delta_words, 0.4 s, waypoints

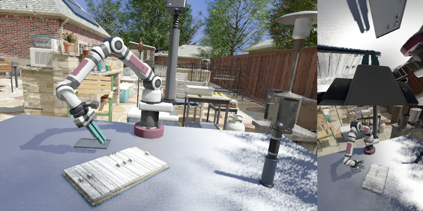R -214 330 775, 52 83 20, 27 -38 88, 6. Camera 396, 2 21 98, 100 -7 0

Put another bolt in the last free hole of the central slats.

R right 10 up 3 near 29 tipaway 8 cw 19 tipleft 17 close 6
